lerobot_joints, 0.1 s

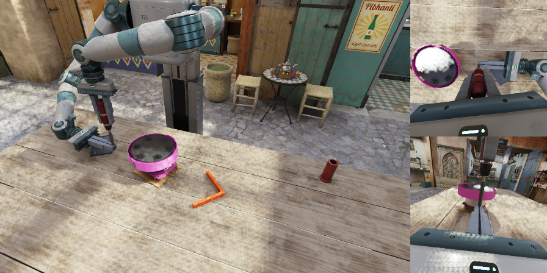R joints 30 36 -55 83 -42 53 -101, 541 -36 83, 0 99 -10, 100 0 -1, 3. L joints 97 13 -104 102 -86 76 99, 540 -26 220, 0 0 -100, 18 -98 0, 30. Torso joints 760. Base. Camera 1125 577 698, -76 -26 -59, -33 94 2
{"right_j1.pos": 29.7, "right_j2.pos": 35.8, "right_j3.pos": -55.2, "right_j4.pos": 82.9, "right_j5.pos": -42.2, "right_j6.pos": 52.7, "right_j7.pos": -101.3, "right_grip.pos": 2, "left_j1.pos": 97.0, "left_j2.pos": 12.6, "left_j3.pos": -104.3, "left_j4.pos": 102.3, "left_j5.pos": -86.1, "left_j6.pos": 75.7, "left_j7.pos": 98.9, "left_grip.pos": 23, "t1.pos": 760.3, "forward.pos": 0.0, "left.pos": 0.0, "turn_left.pos": 0.0}

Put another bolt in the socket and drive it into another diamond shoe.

{"right_j1.pos": 29.7, "right_j2.pos": 35.8, "right_j3.pos": -55.1, "right_j4.pos": 83.0, "right_j5.pos": -42.1, "right_j6.pos": 52.7, "right_j7.pos": -101.2, "right_grip.pos": 4, "left_j1.pos": 96.4, "left_j2.pos": 12.7, "left_j3.pos": -103.9, "left_j4.pos": 102.1, "left_j5.pos": -86.5, "left_j6.pos": 76.3, "left_j7.pos": 81.8, "left_grip.pos": 15, "t1.pos": 760.4, "forward.pos": 0.0, "left.pos": -0.2, "turn_left.pos": 0.0}
